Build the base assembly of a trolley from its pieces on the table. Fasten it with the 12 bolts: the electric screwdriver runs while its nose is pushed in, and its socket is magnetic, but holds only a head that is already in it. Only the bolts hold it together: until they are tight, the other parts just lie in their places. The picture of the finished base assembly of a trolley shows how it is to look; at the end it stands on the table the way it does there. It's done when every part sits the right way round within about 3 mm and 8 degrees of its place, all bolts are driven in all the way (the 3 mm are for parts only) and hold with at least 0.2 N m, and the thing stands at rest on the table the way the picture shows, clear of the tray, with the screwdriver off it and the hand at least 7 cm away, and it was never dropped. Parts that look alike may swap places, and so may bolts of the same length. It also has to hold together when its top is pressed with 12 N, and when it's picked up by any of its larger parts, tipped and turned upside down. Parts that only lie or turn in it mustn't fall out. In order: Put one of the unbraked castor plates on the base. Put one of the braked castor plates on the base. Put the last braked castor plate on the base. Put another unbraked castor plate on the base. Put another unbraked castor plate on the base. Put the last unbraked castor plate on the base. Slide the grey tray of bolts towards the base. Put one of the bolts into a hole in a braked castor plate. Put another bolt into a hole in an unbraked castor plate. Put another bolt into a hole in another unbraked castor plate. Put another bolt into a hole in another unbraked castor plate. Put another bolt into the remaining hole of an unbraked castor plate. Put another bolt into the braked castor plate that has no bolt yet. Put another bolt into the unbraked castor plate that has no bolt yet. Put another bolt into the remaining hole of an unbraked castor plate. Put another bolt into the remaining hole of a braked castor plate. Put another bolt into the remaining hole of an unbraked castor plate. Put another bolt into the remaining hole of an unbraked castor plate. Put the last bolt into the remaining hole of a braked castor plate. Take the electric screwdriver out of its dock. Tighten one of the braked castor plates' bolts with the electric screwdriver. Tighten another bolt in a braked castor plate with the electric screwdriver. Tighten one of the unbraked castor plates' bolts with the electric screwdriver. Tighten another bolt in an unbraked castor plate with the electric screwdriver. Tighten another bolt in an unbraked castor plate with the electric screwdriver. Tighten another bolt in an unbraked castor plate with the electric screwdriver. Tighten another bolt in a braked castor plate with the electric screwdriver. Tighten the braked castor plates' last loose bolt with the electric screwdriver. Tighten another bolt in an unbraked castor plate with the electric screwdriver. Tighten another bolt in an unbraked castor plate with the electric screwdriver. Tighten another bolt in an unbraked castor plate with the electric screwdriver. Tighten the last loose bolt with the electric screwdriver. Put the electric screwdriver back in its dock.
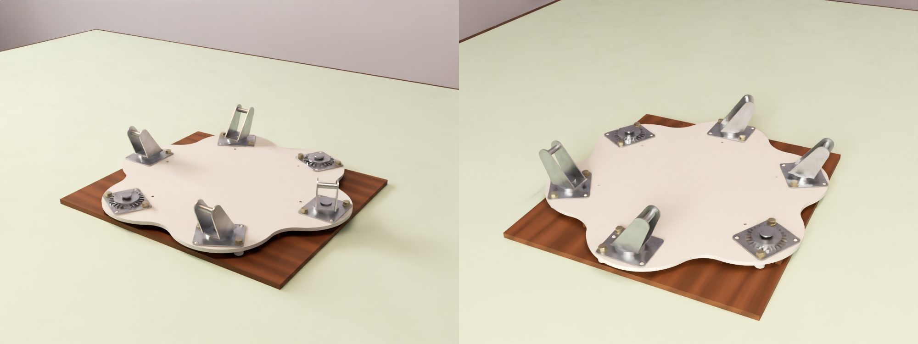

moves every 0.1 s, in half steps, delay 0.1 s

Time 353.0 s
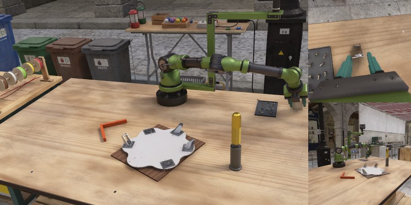C527 R649687581535585539589482459045e557627585

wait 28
R502500501
R499498502
R496492499e492498493
R487480495500500500497
R472470489500500500497
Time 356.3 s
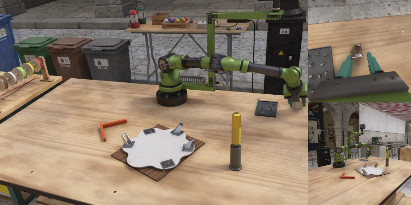C527 R649686580535585539589482459043e556626584

R453460482500500500497
R436458477
R420466473
R411478470
R402490466e406470465
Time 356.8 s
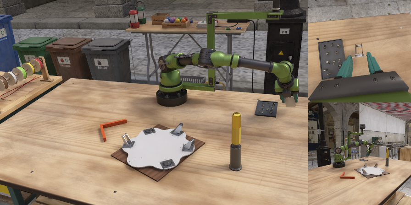C527 R633677575535585538589482459043e537614575

R396498468
R396500468
R396502468
R397504466
R402506466
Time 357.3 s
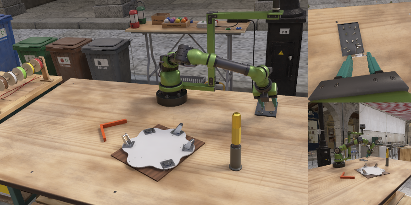C527 R605677566535585539589482458043e513607570

R409510469e426498497
R418518472
R434528476500500500500
R450536480
R468538488
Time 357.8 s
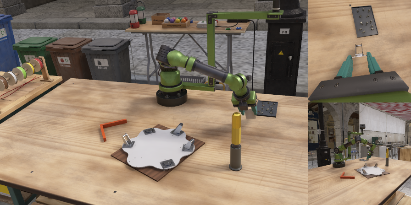C527 R584682559535585539589482458043e498608570

R483532493
R493520497
R494512498
hold
hold
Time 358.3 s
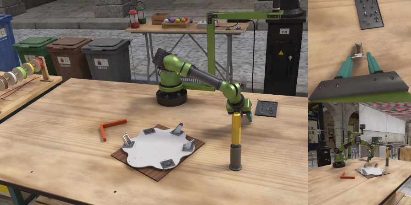C527 R581687557536585539589482458043e496610569

hold
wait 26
R499506504499500502516
hold
hold
hold
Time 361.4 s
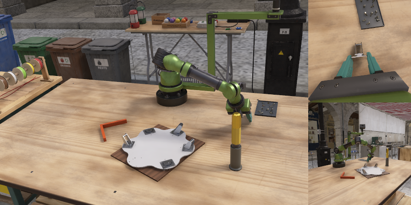C527 R581687557536585538589482458043e496610569

hold
R502502501
hold
R500496500
R500492500
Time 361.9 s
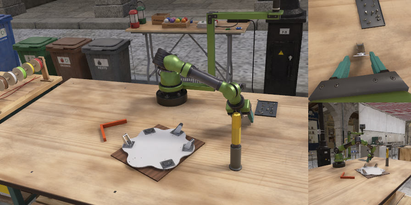C527 R581688557535585538589482458059e496610569

R500486500503498503500
R498480499503500508500
R498478499506500513500
R498480499509500516500
R499488502508500518500
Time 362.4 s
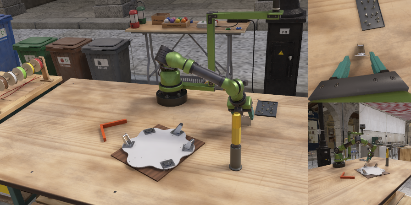C527 R580683557528586543590492458059e501607570

R500494500507500516500
R500496500
R498500499501500503500
R500500500
hold
hold
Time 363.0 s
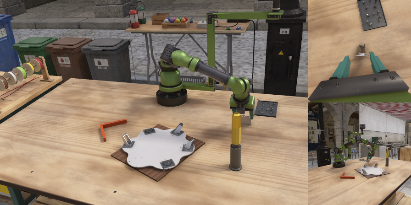C527 R580682557521587545591500458059e505607570

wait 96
R500498500497500501500
R500496500495500502500
R500496500490502505500
R499494497482502508500
R499494497473504513497e511462521
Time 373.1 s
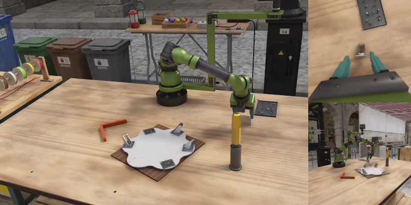C527 R580681557519591538590499457059e506603572

R501492496465504518500
R504492495460504521507
R504492495457506522500
R504494495455506521500
R504496495457504522500e546464542
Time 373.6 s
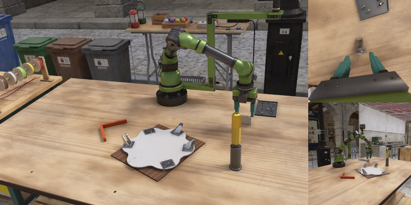C527 R581679556501600502588500453056e515589583

R503498497459504523500
R503500499460506521500
R503500499465504518500
R502504501473504515500
R502506501481502510500
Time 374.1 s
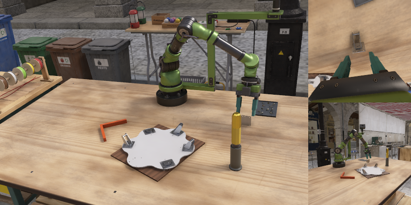C527 R581679555483594469586499450056e527585591

R500506500491502507500
R498504499497500503500
hold
R500502500500500500500
hold
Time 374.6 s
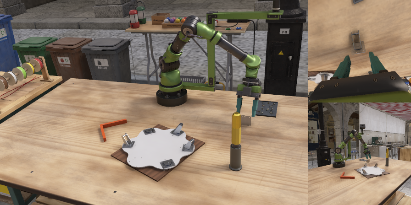C527 R581680555480591465586500449056e530585592

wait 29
R500502500
R500506500
R500510500
R499514502
R499514502
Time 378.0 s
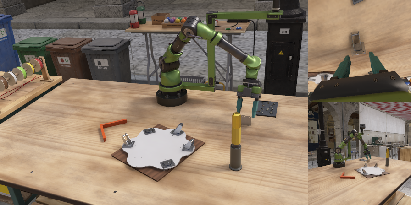C527 R581682555480591465586500449056e530586592

R500510500
R502506501
R502502501
hold
R500500500500500500497
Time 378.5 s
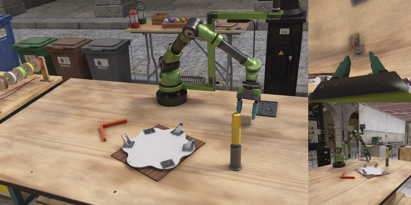C527 R581684556480591465586500449056e531587591

hold
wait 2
R500500500500500500497
R500500500500500500497
R500500500500500500497
R500500500500500500497
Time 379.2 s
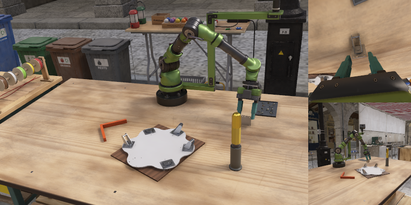C527 R581684556480591465586500449048e531587591

R500500500500500500497
R500500500500500500497
R500500500500500500497
R500500500500500500497
R500500500500500500497
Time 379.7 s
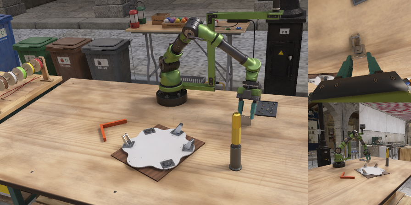C527 R581684556479591465586500449043e531587591

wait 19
R500498500
R499498497503500499500
R497496497508500497500
R496498494517500489500
R493500491528500483500e450510468
R491504486538500479500
R489508483544500474500
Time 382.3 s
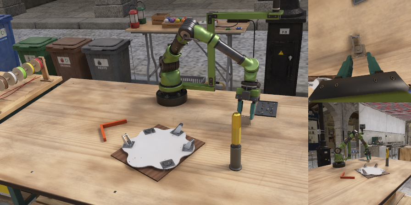C527 R580684554488597480586500449043e522589585

R491510484543500474500
R492510486537500476500
R495508491528500483500
R498504495517500489500
R499502497
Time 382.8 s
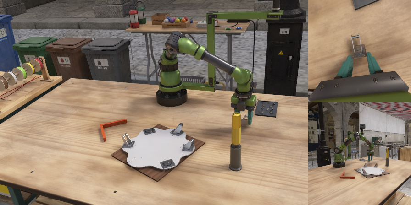C527 R578686551508599513586499449043e510598575

hold
hold
hold
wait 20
R500502500
R498506499
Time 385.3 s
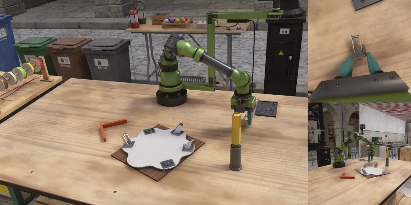C527 R578686550509599514586499449043e510598575

R497512497499500502500
R495514491496500505500
R494516489491500505500
R492518488490500505500
R494520489489500506500
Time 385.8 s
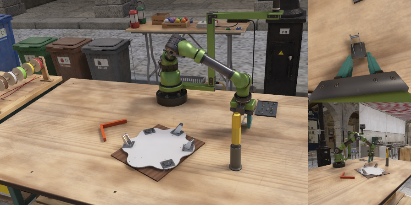C527 R577690548506599509586500449043e512598575

R495520491486500508500
R498518495489500506497
R498516495491500505500
R498512495
R499506497496500500500e499504497
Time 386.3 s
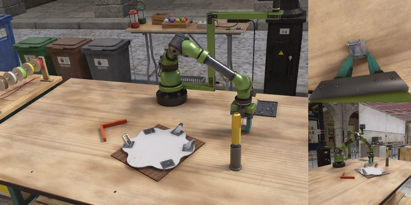C527 R576694546501600501586500449043e515598576

hold
hold
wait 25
R500502500500500500514
R500502500500500500513
hold
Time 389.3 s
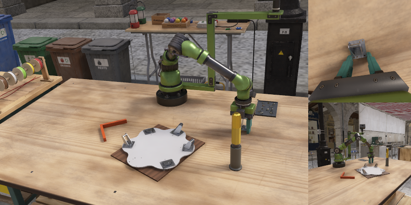C527 R576695546501600500586499449043e515598576

hold
hold
hold
hold
R500498500
R501496503
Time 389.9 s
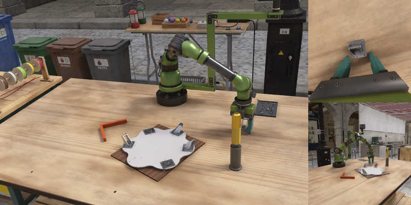C527 R576695546501600500586499449056e515598576

R504494506
R508492514
R514488525
R516486530
R516488526
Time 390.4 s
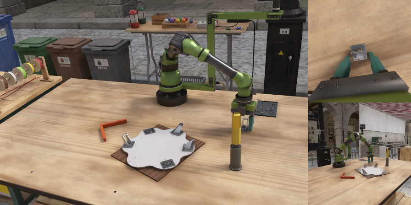C527 R578692551501600499586499449056e516596578

R511494515
R506496507
hold
hold
hold
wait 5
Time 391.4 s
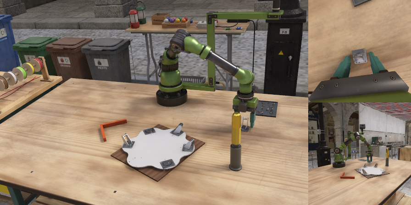C527 R580691553501600500586499449056e517595578

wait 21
R500500500500500500460
R499500502500500500460
R499500502500500500460
R500500500500500500460
R500500500500500500472
hold
hold
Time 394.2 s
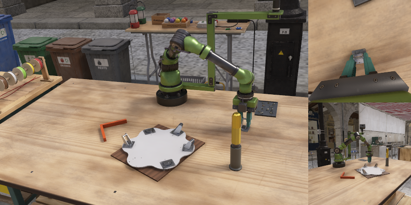C527 R580691553501600500586499449026e517595578

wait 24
R500498500
R500494500
R496486499500502500500
R490474494500506500500
R478462489502512501500
R463450484502522501500
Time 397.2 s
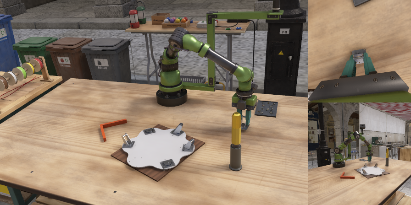C527 R577686552500600500584500445026e514592580

R449444478500528500500e459468523
R434442472500532500500
R421448467499536502500
R413458464500538500500
R407468464502538501500
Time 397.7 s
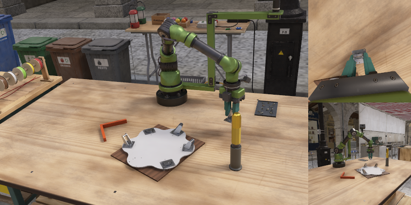C527 R559672544501600500563499422026e502583588

R406478461502538501500
R406484459499538502500e459492516
R406490459499538502500
R406492459500538500500
R406494461500538500500
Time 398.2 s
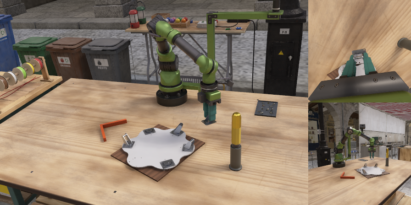C527 R534668534501600500532500405026e492581592

R408494462500538500500
R408492462500538500500
R404492460499538502500
R403494458499538502500
R403496456500538500500e469522486
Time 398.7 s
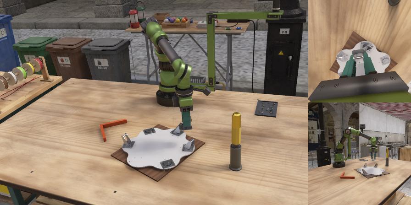C527 R508666523500600500497500400026e485582593

R403498456500538500500
R405500457500538500500
R405504458499538502500
R405512458499538502500
R406518461499538502500
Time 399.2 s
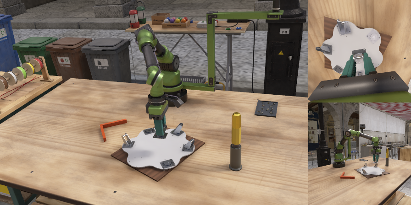C527 R483667512500600500462500408026e478590587

R411526463498536499500
R421538465498536499500
R434548470499534502500
R454554480499526502500
R471554486499520502500
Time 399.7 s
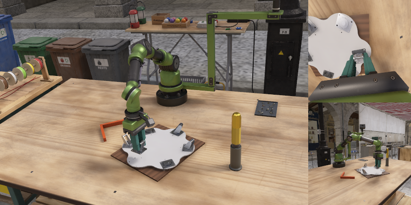C527 R464678504500600500435500424026e473603579

R484546492500512500500e485532488
R494532493498506499500
R497518497
R501508498
R500504500
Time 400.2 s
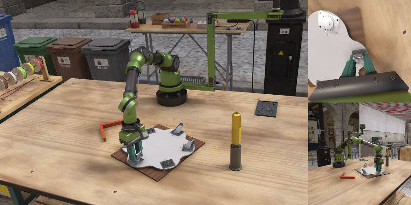C527 R461686502500600499431500428026e471608577

hold
hold
R500498500
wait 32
R500502500
R498504499502500501500
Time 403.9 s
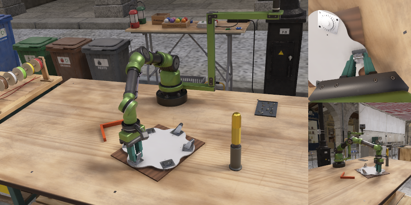C527 R461686502500600499431499428026e471608577

R498504499
R498504499
hold
R500504500
hold
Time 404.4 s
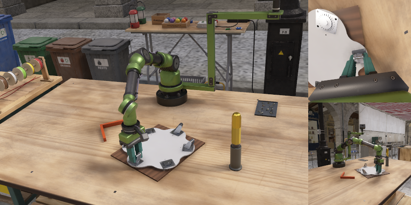C527 R461687502500600500431500428026e471609576

hold
R500502500
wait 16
R500502500500500500515
R500502500500500500514
hold
hold
hold
hold
hold
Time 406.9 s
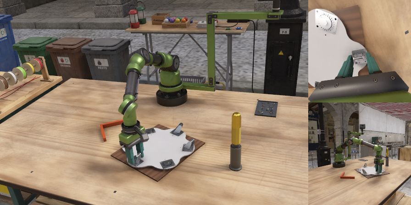C527 R461687502500600500431500428040e471610576

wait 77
R500494500
R502484501
R502466501
R503452503
R510442506505500504500
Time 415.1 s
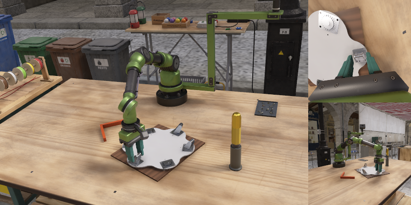C527 R461682502500600500431500428040e472606577

R523442511509498510500
R540452518512490513500
R556466528515480517470
R572484537516468519500
R583496541512456520500
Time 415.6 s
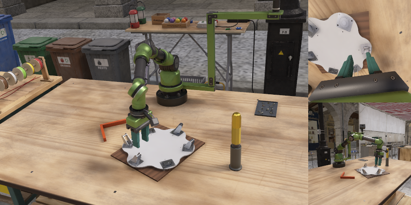C527 R471670507488599509439500421039e483597579

R588502543509446516500e535452526
R591504542506440511500
R592506540505436510500
R592506538503434510500
R592504538501434509500
